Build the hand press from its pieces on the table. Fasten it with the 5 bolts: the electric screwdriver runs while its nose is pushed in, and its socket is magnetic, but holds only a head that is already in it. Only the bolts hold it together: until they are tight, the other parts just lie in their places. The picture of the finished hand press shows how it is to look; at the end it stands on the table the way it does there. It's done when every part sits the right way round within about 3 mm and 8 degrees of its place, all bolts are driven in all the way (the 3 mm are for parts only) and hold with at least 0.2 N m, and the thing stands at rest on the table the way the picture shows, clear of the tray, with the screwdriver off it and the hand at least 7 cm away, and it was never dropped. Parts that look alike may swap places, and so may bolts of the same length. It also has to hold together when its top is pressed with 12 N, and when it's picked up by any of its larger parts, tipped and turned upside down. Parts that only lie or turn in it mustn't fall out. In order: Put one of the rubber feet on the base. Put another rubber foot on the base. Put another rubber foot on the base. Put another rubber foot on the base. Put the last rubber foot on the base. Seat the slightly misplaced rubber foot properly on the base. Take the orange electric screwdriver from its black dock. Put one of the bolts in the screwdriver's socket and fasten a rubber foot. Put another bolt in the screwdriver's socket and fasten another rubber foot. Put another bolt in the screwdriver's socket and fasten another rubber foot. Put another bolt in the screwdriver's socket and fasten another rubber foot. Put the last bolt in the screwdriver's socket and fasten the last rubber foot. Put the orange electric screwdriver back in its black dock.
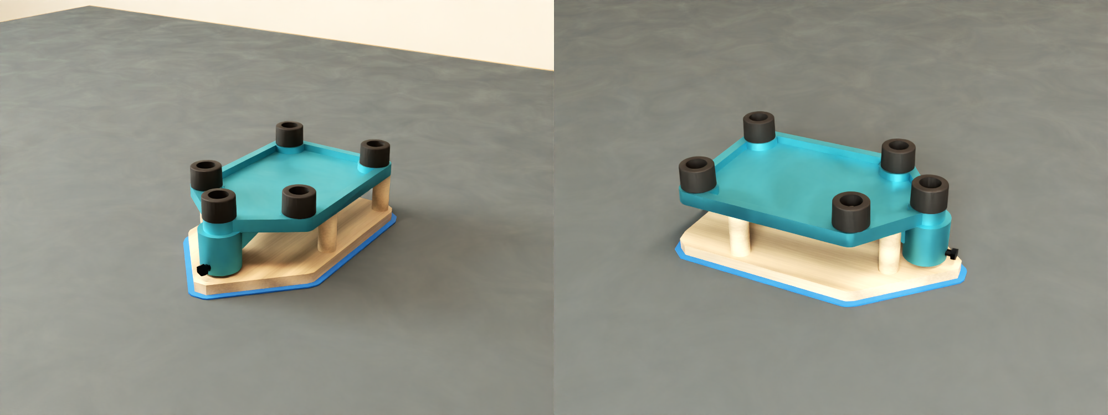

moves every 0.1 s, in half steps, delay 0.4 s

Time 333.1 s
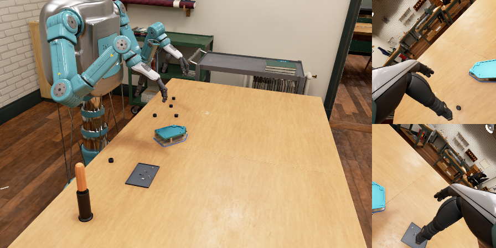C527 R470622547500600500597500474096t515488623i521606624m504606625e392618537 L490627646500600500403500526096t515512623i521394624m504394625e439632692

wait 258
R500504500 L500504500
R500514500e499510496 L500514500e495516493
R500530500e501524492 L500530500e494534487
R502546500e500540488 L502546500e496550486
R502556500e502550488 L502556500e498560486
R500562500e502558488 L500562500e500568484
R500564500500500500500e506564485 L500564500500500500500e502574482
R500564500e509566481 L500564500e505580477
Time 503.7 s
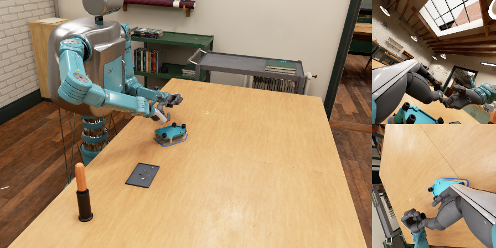C527 R483658597526499597541591490025t515519625i515574626m506543574e407604516 L487658612475499403412542523008t516470624i516440626m507455563e421668704

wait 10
R501500508500502500500
R502500516
R505500524500504500500
R506502529500504500500
R508500531500504500500
R508500529
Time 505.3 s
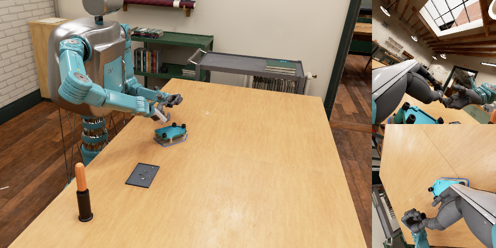C527 R483658598526499596541591489025t515519625i515574626m506543574e408603516 L487658612475500403412542523008t516470624i516440626m507455563e421668704

R507500523
R504500518
R504500514
R503500510 Lt501490498
R503500506
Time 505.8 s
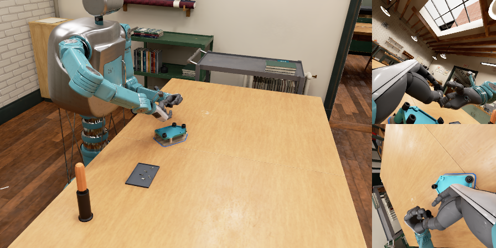C527 R485658606529499596541591489025t515519625i515574626m506543574e418598520 L487658612475500403412542523008t516470624i516440626m507455563e421668704

hold
hold
Rt500505500i500496500 Lt501489497
Rt500508500i500494500
Ri500493500
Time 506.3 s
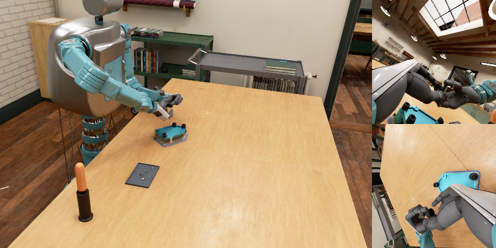C527 R486658608529499596541591488025t515519625i515574626m506543574e421596521 L487658612475500403412542523008t516471624i516440626m507455563e421668704

Rt500506500i500493500
Rt500506500i500493500
Ri500493500
Rt500500499i500493499
hold
Rt501507498i501495498m500500499
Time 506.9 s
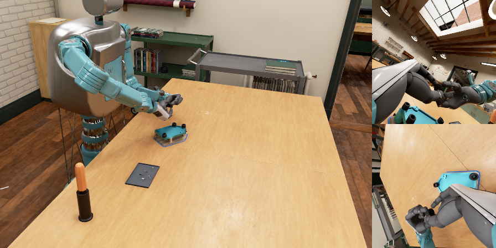C527 R486658608529499596541591488012t515528625i516566626m506543574e421596521 L487658612475500403412542523008t516471624i516440626m507455563e421668704

Rt501512498i501492498m500500497
Rt501515497i502490497 L500500500
Ri502489497m500500497
Rm500500497
Rt500512497m500500497
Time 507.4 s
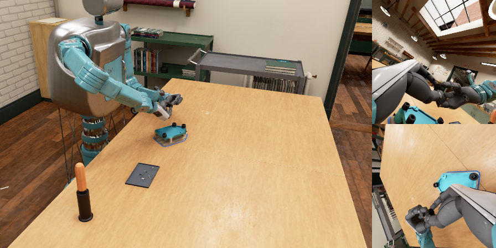C527 R486658608529499596541591488008t515529624i516561625m506543574e421596521 L487658612475500403412543523008t516471624i516440626m507455563e421668704

Rt501512497m500500497
Rm500500497
Rm500500497
Rm500500497
Rm500500497
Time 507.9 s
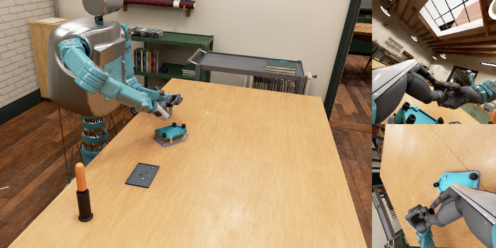C527 R486658608529499596541591488007t515531625i516561626m506544569e421596521 L487658612475500403412542523008t516471624i516440626m507455563e421668704

hold
Rm500501498
hold
hold
hold
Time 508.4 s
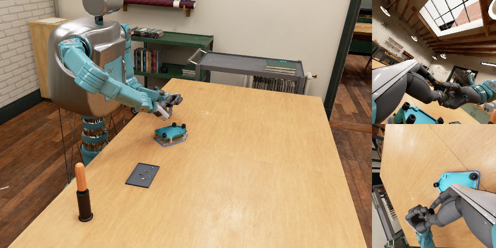C527 R486658608529499596541591488007t515531625i516561626m506544564e421596521 L487658612475500403412542523008t515471624i516440626m507455563e421668704

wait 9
Rt502512496
hold
Rt502512497
hold
hold
hold
hold
hold
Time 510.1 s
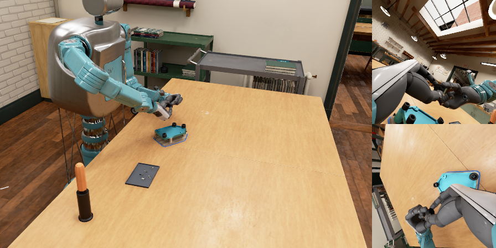C527 R486658608529499596541591488007t516531624i516561626m506545563e421596521 L487658612475500403412542523008t515471624i516440626m507455563e421668704

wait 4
Lt501493499i501507498
Lt500498500i500502500
Lt500501500i500499500
Lt500501500i500499500
Lt500502499i500498499
Lt500502500i500498500
Lt500507500i499491500m500500502
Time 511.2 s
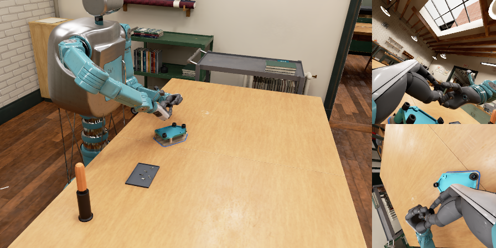C527 R486658608529499596541591488007t516531625i516561626m506545563e421596521 L487658612475500403412542523009t515471625i516439626m507455563e421668704

Lt500510500i499488500m500503504
Lt500507500m500500505
Lt500502500m500500506
Li500499500m500500506
Lm500500505
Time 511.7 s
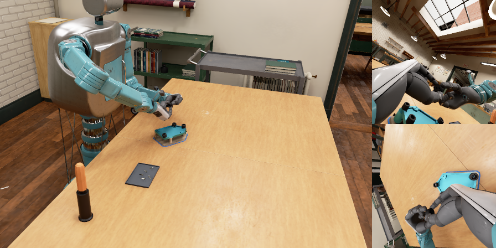C527 R486658608529499596541591488007t516531625i516561626m506545563e421596521 L487658612474500403412542523018t515476625i515432626m507455564e421668704

L500500502m500500504
L501500508e508498517
L504500518
L508500529e513496535
R500500500500498498500 L509500539
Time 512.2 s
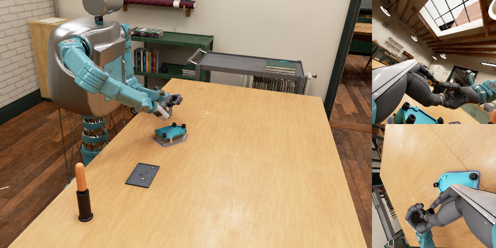C527 R486658608529499596541591488007t516531625i516561626m506545563e421596521 L487658612475500403412542523025t515481625i515425626m507456572e421668704

R502500500497494494500 L511504553
R506502497495490491500 L510508559504502497500
R507504495490484485500 L505508552515506492500
R509504495487480482500 L502508542524510485500e522486556
R511504492487478480500 L500508542530510482500
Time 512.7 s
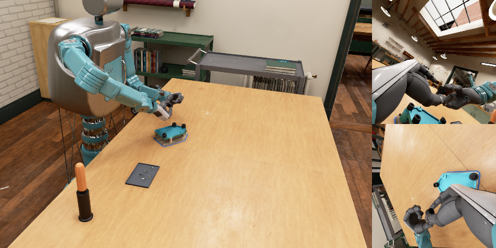C527 R486658608528499596542590489007t516531625i516561626m506545563e420597521 L489658619475500403412543523025t515480625i515425626m507456574e423667712

R513504492487476478500 L499512549532510480500
R511504492487474478500 L497514553532512480500
R511502494487474476500 L499514555530512480500
R511502494487474476500 L499514553530512482500
R511502494487474476500 L497516553532512482500
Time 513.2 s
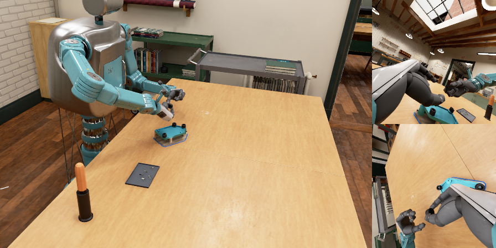C527 R487659607514505599555583488007t516531625i516561626m506545563e417605520 L490660631470517406418546534025t515480625i515425626m507456574e426664724

R511504492487474478500 L497516553532512480500
R511504492487476478500 L497514553530512480500
R511502494487476476500 L499514553530510480500
R511502494485474476500 L499514551532510482500
R512504496485474476500 L499516551532512482500
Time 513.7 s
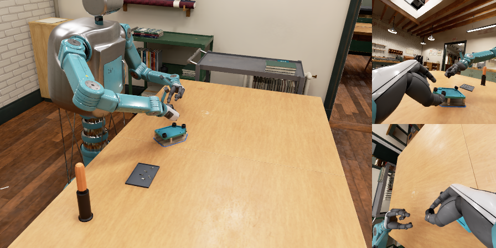C527 R490660605491518598575566495007t516531625i516561626m506545563e417614523 L489666647467551420432546557025t515480625i515425626m507456574e433654743

R512502496487474478500 L497516553532512480500
R511502494487474478500 L497516553530512480500
R509502495485474476500 L497516551530512482500
R510502497485476476500e519494509 L497516551532512482500
R510502497487476476500 L495516551532510480500
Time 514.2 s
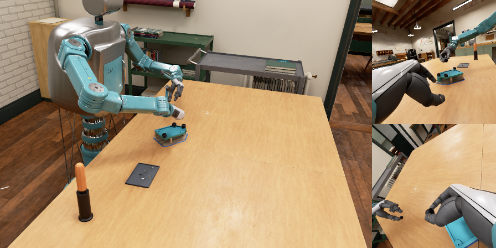C527 R492662603474534590587549506007t516531625i516561626m506545563e420617526 L489671661471576441447538576025t515480625i515425626m507456574e436644754

R510502497487474478500 L495518551532510480500
R510502497487474478500i501488496 L495518549532512482500
R509502495485474476500 L495518549532512482500
R510502497485474476500 L494518547530510482500
R508502497487474478500 L496516543524508485500
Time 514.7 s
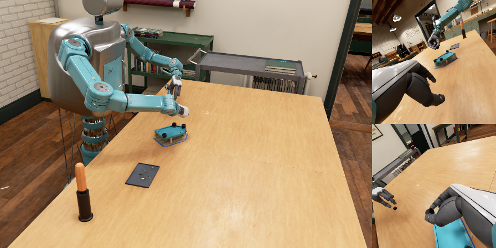C527 R494663601464552578592531522007t516531625i516561626m506545563e425617529 L488676676483593468461524589025t515480625i515425626m507456574e437633762

R510502497487476478500 L497512535520508487500
R508502497485476476500 L497510525515506490500
R508502497485474476500t500512497 L496506515511504494500
R508504497487474478500 L499502508
R508504497487474478500
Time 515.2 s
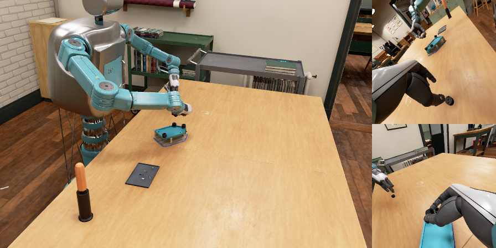C527 R496664600460568561590516541007t516531625i515561626m506545563e429616532 L487681689496600493471505596025t515480625i515425626m507456574e436624768

R508504497485474476500e511488507
R506502497485474476500
R505502495487474476500
R505504495487474478500
R506504497485476478500
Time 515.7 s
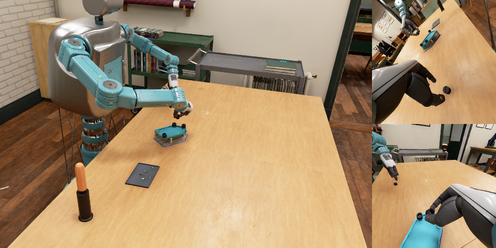C527 R498666598464583542580504560007t515530625i515561626m506545563e433615534 L487682692500600500474500597025t515480625i515425626m507456574e436623768

R506502499485476478500
R504502497487474476500
R504504497487474476500
R502504498487474478500
R500502500485474478500
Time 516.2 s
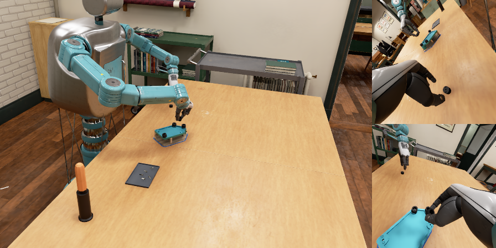C527 R500667596476594523564497577007t515530625i515561626m506545563e434614536 L487682692500600500474500597025t515480625i515425626m507456574e436623768

R502504498487476478500
R503512495489480481500
R505526495e503504504
R505534495
R503530495500500500500
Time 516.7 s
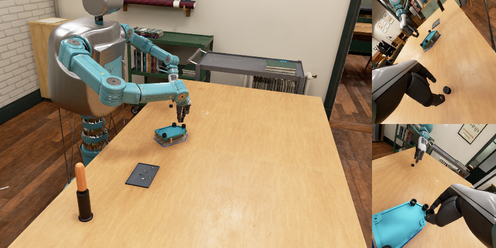C527 R502668595493600507543496590007t515530625i515561626m506545563e435613536 L487682692500600500474500597025t515480625i515425626m507456574e436623768

R502520498
R500508500
hold
R500502500
hold
